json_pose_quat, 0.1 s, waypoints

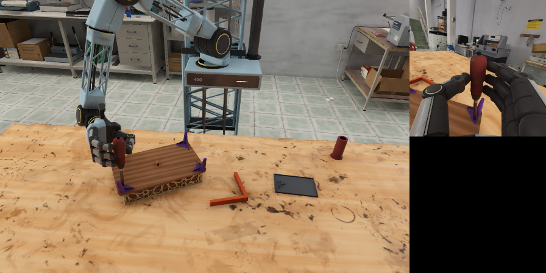R 716 -248 195, 76 65 1, 65 -76 9, 29, tips 0 -28 176, 30 25 179, 0 24 179, -30 21 178. Camera 1359 60 702, -83 -6 -56, -8 100 2
{"arm": {"position": [0.716, -0.248, 0.195], "rotation": [0.215, -0.647, -0.275, -0.678], "gripper": 0.029, "thumb": [0.000, -0.028, 0.176], "index": [0.030, 0.025, 0.179], "middle": [0.000, 0.024, 0.179], "ring": [-0.030, 0.021, 0.178]}}

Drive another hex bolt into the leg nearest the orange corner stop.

{"arm": {"position": [0.699, -0.225, 0.190], "rotation": [0.136, -0.614, -0.348, -0.696], "gripper": 0.015, "thumb": [0.000, -0.005, 0.167], "index": [0.030, 0.012, 0.174], "middle": [0.000, 0.010, 0.174], "ring": [-0.030, 0.011, 0.174]}}
